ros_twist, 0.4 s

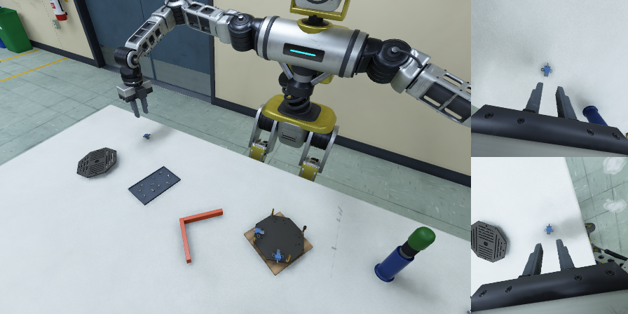R 283 -529 124, 0 0 -100, -98 19 0, 27. L 409 582 77, 1 0 -100, 47 -88 0, 27. Base. Camera 842 157 658, -66 -32 -68, -47 88 4

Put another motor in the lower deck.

right_twist: {linear: {x: 0.000, y: 0.000, z: 0.000}, angular: {x: 0.00, y: 0.00, z: 0.00}}
right_gripper: {position: 0.027}
left_twist: {linear: {x: -0.013, y: 0.017, z: -0.054}, angular: {x: 0.01, y: 0.02, z: 0.06}}
left_gripper: {position: 0.027}
cmd_vel: {linear: {x: 0.000, y: 0.000}, angular: {z: 0.000}}
